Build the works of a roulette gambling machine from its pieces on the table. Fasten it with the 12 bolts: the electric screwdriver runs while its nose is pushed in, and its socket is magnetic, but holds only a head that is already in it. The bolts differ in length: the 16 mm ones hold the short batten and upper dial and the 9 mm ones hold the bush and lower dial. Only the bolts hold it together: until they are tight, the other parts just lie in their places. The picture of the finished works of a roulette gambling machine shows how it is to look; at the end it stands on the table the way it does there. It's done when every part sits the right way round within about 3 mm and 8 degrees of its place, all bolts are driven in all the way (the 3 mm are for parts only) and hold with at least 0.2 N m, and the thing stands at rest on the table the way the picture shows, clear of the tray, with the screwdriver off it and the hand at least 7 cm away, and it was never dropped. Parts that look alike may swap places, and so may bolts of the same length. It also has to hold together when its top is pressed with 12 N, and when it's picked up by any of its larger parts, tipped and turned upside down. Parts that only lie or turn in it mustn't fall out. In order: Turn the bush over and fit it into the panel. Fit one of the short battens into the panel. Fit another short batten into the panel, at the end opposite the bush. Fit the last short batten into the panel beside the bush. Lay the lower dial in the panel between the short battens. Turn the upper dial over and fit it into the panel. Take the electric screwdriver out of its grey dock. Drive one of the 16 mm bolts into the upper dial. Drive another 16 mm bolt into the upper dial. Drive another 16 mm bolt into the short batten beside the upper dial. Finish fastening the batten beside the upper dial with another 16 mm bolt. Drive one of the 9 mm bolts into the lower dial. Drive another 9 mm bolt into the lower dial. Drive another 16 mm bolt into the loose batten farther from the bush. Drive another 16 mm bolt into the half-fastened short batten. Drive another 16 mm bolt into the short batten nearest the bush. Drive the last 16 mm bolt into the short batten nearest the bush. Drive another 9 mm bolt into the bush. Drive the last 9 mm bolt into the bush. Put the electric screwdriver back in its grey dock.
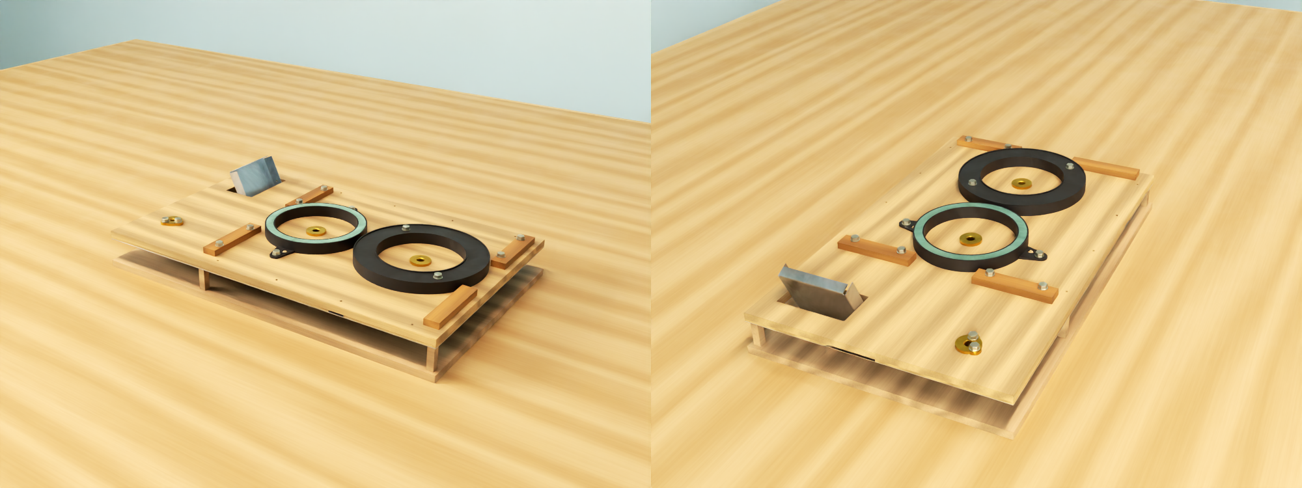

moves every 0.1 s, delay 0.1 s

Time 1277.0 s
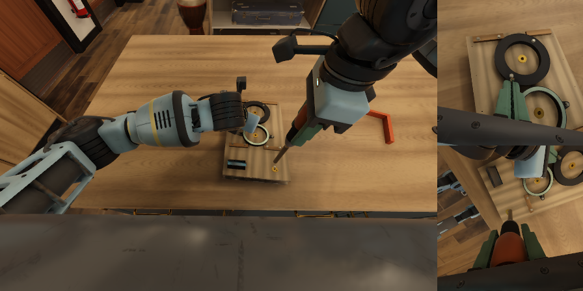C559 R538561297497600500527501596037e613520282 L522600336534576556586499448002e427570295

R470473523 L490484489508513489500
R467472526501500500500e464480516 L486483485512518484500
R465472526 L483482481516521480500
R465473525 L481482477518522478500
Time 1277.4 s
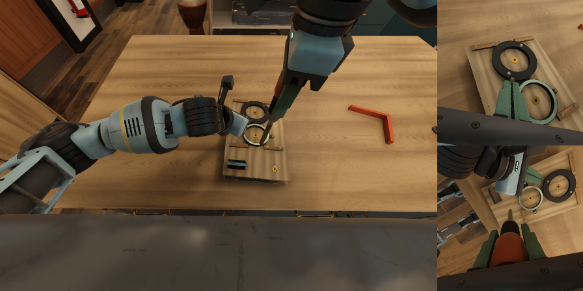C559 R525549307497600501527500596037e597512289 L517592331559558556572494430002e406574287

R467477523 L481484476518521480500
R470481520 L482485478517518482500
R477488516 L486489483513514485500
R485496510 L491493488508509490500
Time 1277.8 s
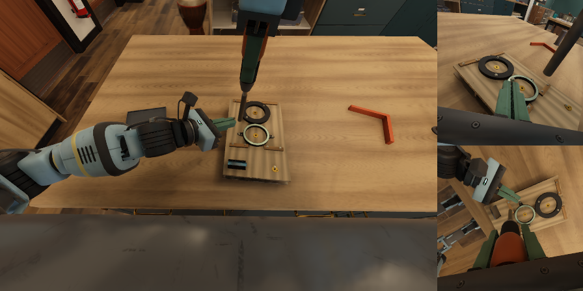C559 R511540317497600501527500596037e582507293 L510586322586524545547498412002e388576274

R493501506 L496497494504504495500
R498504503
R499504500
L500500500
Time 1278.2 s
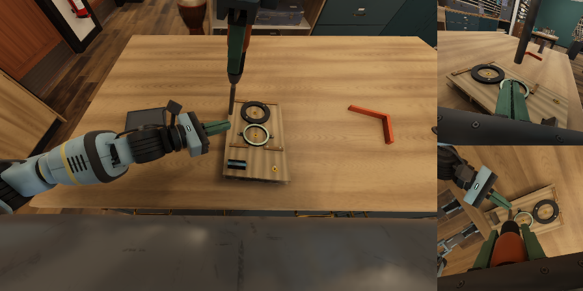C559 R508541319497600501527500596037e580508294 L508584319590516541542500409002e386577271

hold
hold
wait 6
L500499500
L501497500
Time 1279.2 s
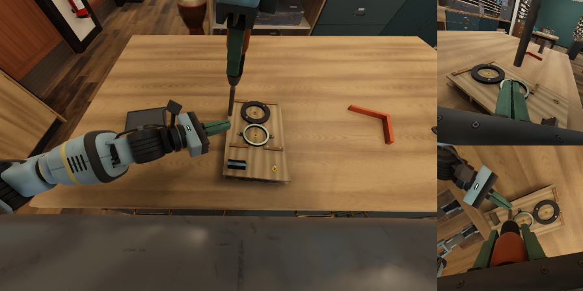C559 R508541319497600501527500596037e580508294 L508584319590516541542499409002e385577271

L501495499
L501494499
R500499500 L501493500
L501493500
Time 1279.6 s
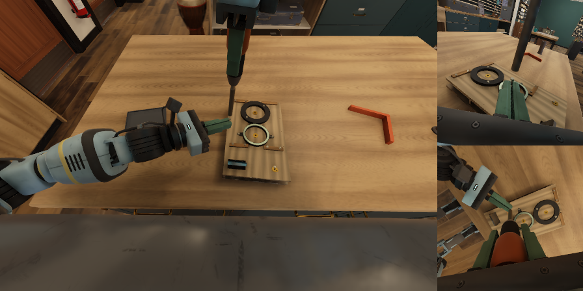C559 R508541319497600501527500596037e580508294 L508582319590516541542499409002e386575272

L501494500
L501494500
hold
hold
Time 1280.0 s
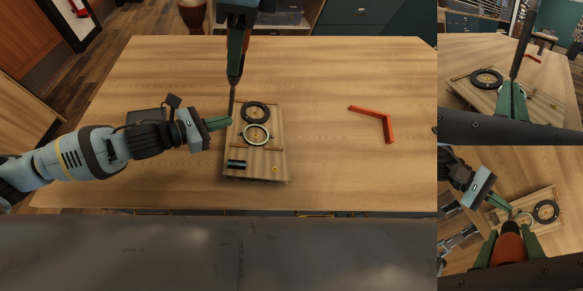C559 R508541319497600501527500596037e580508294 L509579319590516541542499409002e386574273

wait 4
L499499500
L498498501
L498496501
L500493500
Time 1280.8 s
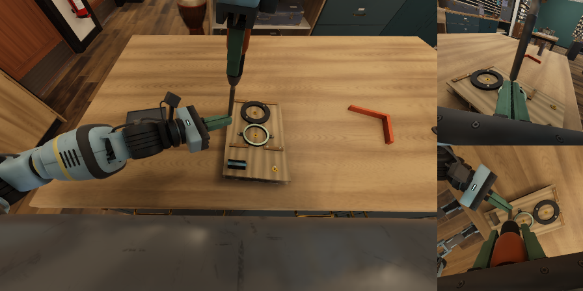C559 R508541319497600501527500596037e580508294 L508579320590516541542499409002e385573274

L501491500
L501490500
L500491500
hold
